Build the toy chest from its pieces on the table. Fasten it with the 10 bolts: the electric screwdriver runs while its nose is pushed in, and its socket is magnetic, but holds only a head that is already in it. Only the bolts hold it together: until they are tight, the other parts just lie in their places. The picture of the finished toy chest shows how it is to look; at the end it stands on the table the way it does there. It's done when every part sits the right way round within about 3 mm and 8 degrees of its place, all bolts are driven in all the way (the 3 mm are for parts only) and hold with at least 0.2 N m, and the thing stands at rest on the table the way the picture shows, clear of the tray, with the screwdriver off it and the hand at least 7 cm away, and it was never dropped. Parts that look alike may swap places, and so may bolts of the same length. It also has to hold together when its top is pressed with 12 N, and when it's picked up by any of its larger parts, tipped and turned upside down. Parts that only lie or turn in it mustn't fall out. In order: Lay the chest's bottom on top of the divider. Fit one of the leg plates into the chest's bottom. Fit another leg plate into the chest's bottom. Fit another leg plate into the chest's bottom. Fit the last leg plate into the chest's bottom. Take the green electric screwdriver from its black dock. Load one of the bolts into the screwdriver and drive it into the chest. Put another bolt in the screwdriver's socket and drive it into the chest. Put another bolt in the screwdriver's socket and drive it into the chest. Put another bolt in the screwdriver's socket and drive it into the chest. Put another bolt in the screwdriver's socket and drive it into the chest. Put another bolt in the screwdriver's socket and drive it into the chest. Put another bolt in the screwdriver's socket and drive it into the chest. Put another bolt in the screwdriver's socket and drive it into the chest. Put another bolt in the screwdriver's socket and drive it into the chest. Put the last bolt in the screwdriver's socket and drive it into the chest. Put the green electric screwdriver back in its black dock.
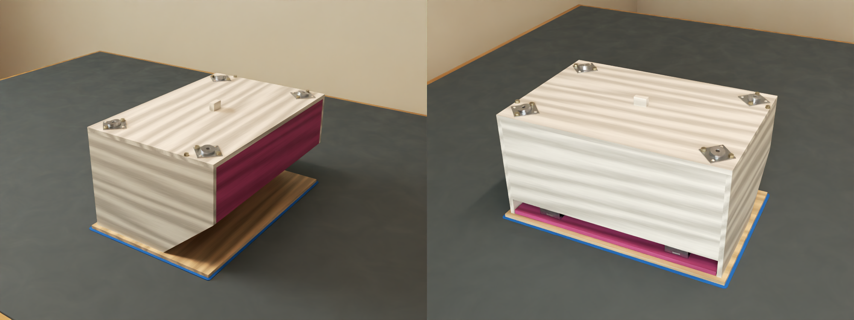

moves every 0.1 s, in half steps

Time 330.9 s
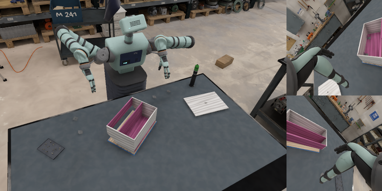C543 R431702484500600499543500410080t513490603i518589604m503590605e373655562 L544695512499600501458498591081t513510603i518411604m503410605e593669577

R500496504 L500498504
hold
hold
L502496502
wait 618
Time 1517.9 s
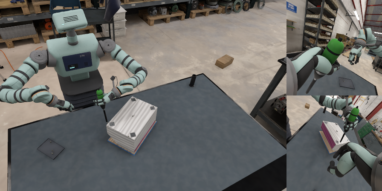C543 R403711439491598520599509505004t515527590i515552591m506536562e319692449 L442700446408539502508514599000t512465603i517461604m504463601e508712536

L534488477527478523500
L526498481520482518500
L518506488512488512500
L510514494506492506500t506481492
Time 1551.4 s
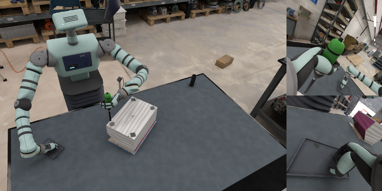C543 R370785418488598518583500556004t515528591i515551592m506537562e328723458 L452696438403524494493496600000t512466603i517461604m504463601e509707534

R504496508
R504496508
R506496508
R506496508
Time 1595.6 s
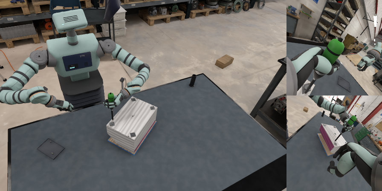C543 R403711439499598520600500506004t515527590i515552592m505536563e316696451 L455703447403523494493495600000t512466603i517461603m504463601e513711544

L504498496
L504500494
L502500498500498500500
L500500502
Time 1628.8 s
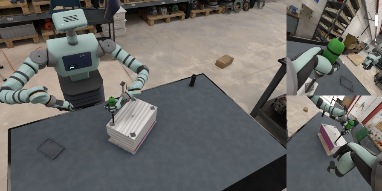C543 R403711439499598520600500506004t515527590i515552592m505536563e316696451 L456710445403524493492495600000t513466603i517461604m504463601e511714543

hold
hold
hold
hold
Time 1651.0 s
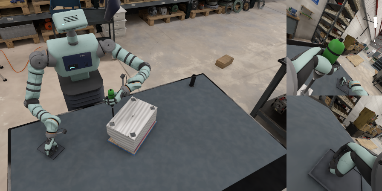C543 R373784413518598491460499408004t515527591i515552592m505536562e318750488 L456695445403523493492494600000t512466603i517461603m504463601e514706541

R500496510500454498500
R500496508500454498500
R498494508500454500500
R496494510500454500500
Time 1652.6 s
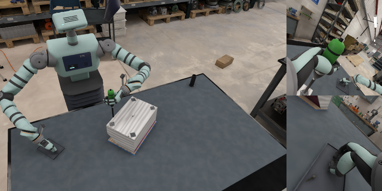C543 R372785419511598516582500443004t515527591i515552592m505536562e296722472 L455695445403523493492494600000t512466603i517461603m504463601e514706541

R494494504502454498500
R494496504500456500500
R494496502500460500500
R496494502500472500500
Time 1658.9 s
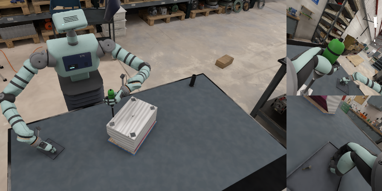C543 R370785418509598519591500458000t515530591i515549592m505536562e298723471 L455695445403523493492494600000t512466603i517461603m504463601e514706541

R498500502
hold
Rt499499500
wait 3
Rt500502499i500498499
R500498500t501505498i501496498m500500498
Rt501506498i501494498m500500497
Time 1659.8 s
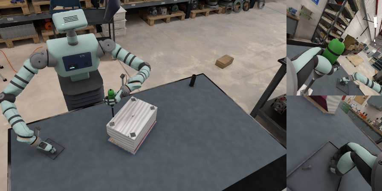C543 R370786418509598519591500458000t515531590i515548591m505536562e299723471 L455695445403523493492494600000t512466603i517461603m504463601e514706541

hold
Rt500503499m500500497
Rt500504499i500497499m500500497
Ri501496498
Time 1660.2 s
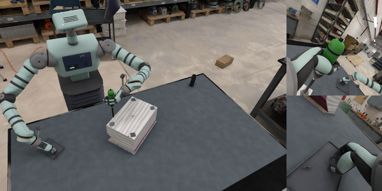C543 R370786417509598519591500458000t515534589i516545590m506536558e299723471 L455695445403523493492494600000t512466603i517461603m504463601e514706541

Rm500500497
Rt500504498
Ri500495498m500500497
Rm500501498
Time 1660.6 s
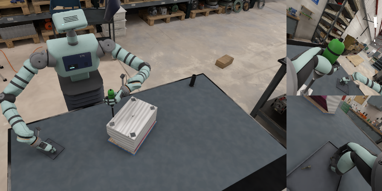C543 R370786417509598519591500458000t515534589i516545591m506536555e299723471 L455695445403523493492494600000t512466603i517461603m504463601e514706541

hold
Rm500501499
Rm500501499
hold
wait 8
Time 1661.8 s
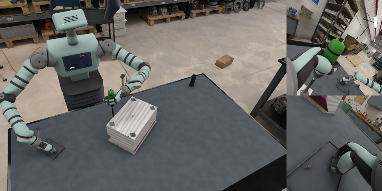C543 R370785417509598519591500458000t515534589i516545591m506538552e299723471 L455695445403523493492494600000t512466603i517461603m504463601e514706541

hold
hold
hold
hold
hold
hold
hold
hold
Ri501495497
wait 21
Lt507481491
Rt501504499
hold
Lt507481492
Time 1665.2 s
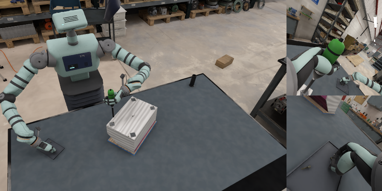C543 R370785417509598519591500458000t515534590i516545591m506538552e299723471 L455695445403523493492494600000t512465602i517461604m504463601e514706541

hold
hold
hold
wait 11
L496496504498502498500
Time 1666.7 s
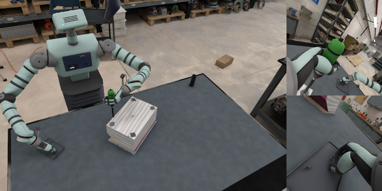C543 R370785417509598519591500458000t515534590i516545591m506538552e299723471 L455695445403523493492494600000t512466603i517461604m504463601e514706541

R498494502 L492498506496504496500
R498490502 L484502510490506492500
R500484502 L476506515486508490500
R504476502t500504498 L468508519480510486500
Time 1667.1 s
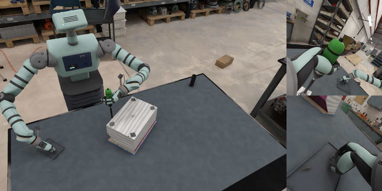C543 R370783417509598519591500458000t515534590i516545591m506538552e298722470 L451697447404528496497504600000t512466603i517461604m504463601e513708541

R506470502498498500500 L462508523476514485500
R510464502500494500500 L457508525474516483500
R514458502500494500500 L454510523472516481500
R518456500500494500500 L452510523472516483500
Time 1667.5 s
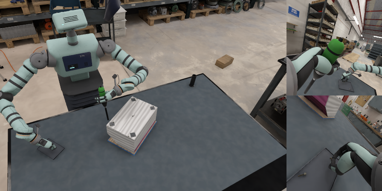C543 R373776417508598518592500462000t515534590i516545591m506538552e298719469 L442700452408540500510524597000t512466603i517461604m504463601e510714540

R520456498500492500500 L455512525472516483500
R522454498500490500500 L455512527472516483500
R522454498500490500500 L453510527472518483500
R522456500500492500500 L455510525472516481500
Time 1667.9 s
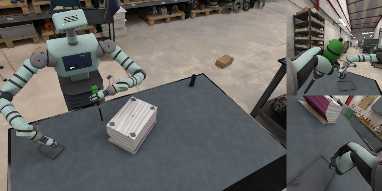C543 R377766416506598519595500468000t515534590i516545591m506538552e300715465 L431704457414552501526542587000t513466603i517461604m504463601e506720539

R522454500500492500500 L455510527472516481500
R522454498500492498500 L455508529474516483500
R522456498500492498500 L457510527474516483500
R520456498500492500500 L457512527472518483500
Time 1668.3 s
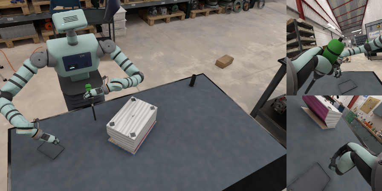C543 R382757415506598519597499474000t515534590i516545591m506538552e303712461 L421708463422563498542554573000t513466603i517461604m504463601e502724537

R520456498500492500500 L457514525472518481500
R522454500500492500500 L455512525472516481500
R522454500500490500500 L455510527472516483500t506481492
R520454502500490500500 L455510527472516483500
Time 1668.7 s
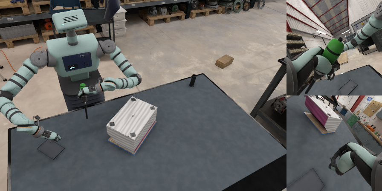C543 R387748414504598520598500481000t515534590i516545591m506538552e307708458 L411712468431572493558561554000t513466603i517461604m504463601e498727535

R520452502500492500500 L455510527472516483500
R520454500500492500500 L455512527472516483500
R520456498500492500500 L455512525472516483500
R522456498500492500500 L457512525474516483500
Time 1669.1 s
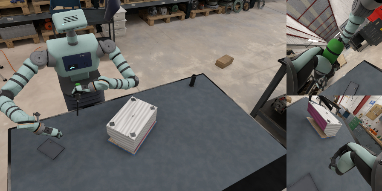C543 R391739414503598520599500487000t515534590i516545591m506538552e311704454 L401715473439578484571562532000t513466603i517461604m504463601e494729531

R522454498500492500500 L459510527474516483500
R522454500500492500500 L463508527476514485500
R522454500498492500500t500505498i501495497 L468506523480512486500
R522454498498492500500 L478502516486508490500
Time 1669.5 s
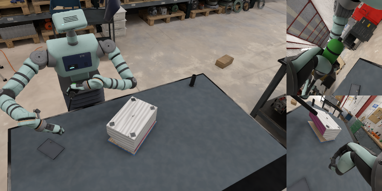C543 R396729413501598520600500493000t515534590i516545591m506538552e317699451 L393718477446581476580558514000t513466603i517461604m504463601e490730528

R522456498500492500500 L488500512492504494500
R524456499500492500500 L494498506494502496500
R526456499500490500500 L498498504498502498500
R524456499500490500500
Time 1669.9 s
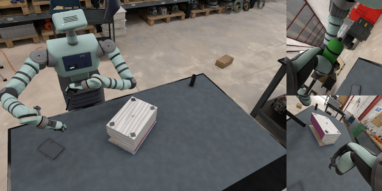C543 R401720412500598521600500500000t515535590i516545591m506538552e324694448 L392719478447581474582557511000t513466603i517461604m504463601e489730527

R520456500498492500500
R516460500498494500500 L502494504
R514466502500494500500
R512474502
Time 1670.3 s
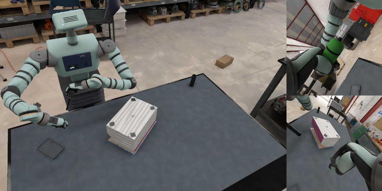C543 R404713411499598521600500505000t515535590i516545591m506538552e330690447 L392719478447581475582557511000t513466603i517461604m504463601e489729527

R508482502500498500500
hold
R500494504
hold
hold
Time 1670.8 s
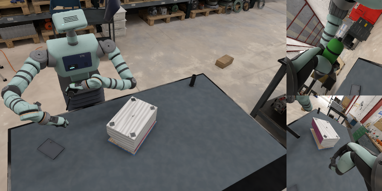C543 R405711411499598521600500506000t515535590i516545591m506538552e331688446 L392719478447581475582557511000t513466603i517461604m504463601e489729527

hold
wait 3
Le494508504
Le478526508
Le464540511
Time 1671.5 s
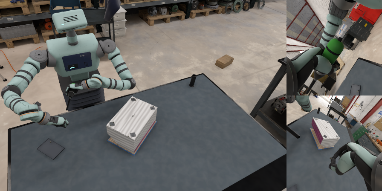C543 R405711411499598521600500506000t515535590i516545591m506538552e331688446 L392719478447581475582557511000t513466603i517461604m504463601e487732528

Le460540511
hold
hold
hold
hold
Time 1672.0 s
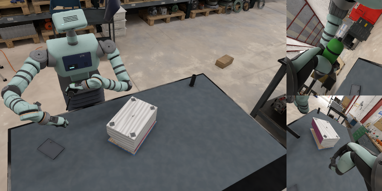C543 R405711411499598521600500506000t515535590i516545591m506538552e331688446 L392719478447581475582557511000t513466603i517461604m504463601e481737529

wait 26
Rt500505497
hold
hold
hold
hold
Lt505481492
hold
hold
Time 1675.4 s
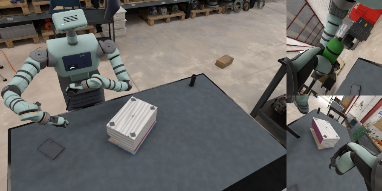C543 R405711411499598521600500506000t515535590i516545591m506538552e331688446 L392719478447581475582557511000t512466603i517461604m504463601e481737529

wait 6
L500496504498500500500
R500496510 L504500504496502500500
R498496518 L508504504492504500500
R497496526 L512508504488506500500
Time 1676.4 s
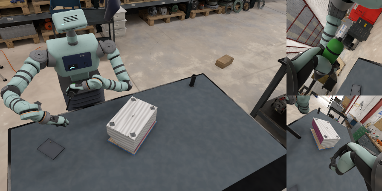C543 R405711412499598520600500506000t515535590i516545591m506538552e330688447 L393720478447580473582557508000t512466603i517461604m504463601e481738531

R497496534 L512508504486508500500
R497496538 L510506504488506500500
R499496540 L508504504490504500500
R497498540
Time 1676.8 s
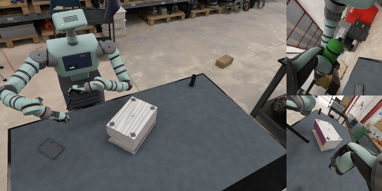C543 R404711420499598520600500506000t515535590i516545591m506538552e324689448 L395722478445577468581558499000t512466603i517461603m504463601e482740534

R497496540
R497496540
R499496538 L500496504500500500500
R499496538
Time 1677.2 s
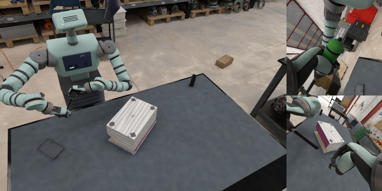C543 R404711428499598520600500506000t515535590i516545591m506538552e319690449 L395722478445577468581558499000t512466603i517461604m504463601e482741534

R499496538
R497498534
R499498530
R500496522
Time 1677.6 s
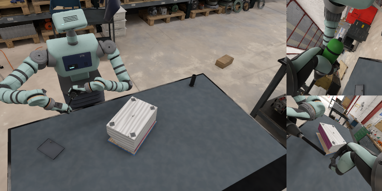C543 R403711435499598520600500506000t515535590i516545591m506538552e316690450 L395722478444577468581558499000t512466603i517461604m504463601e482741534

R500496516
R500496512
R500496508
hold
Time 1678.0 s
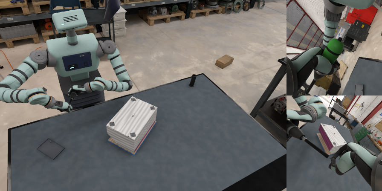C543 R403711437499598521600500506000t515535590i516545591m506538552e315690450 L395722478444577468581558499000t512466603i517461603m504463601e482741534

R500498504
Rt501505497
hold
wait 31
R500498508500500498500
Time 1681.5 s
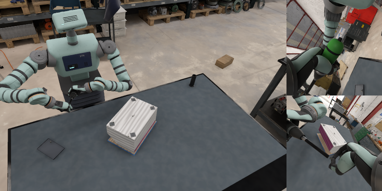C543 R403711437499598521600500506000t515535590i516545591m506538552e315690450 L395722478444577468581558499000t512466603i517461603m504463601e482741534

R498498512500500496500
R498498510
R500498508
hold
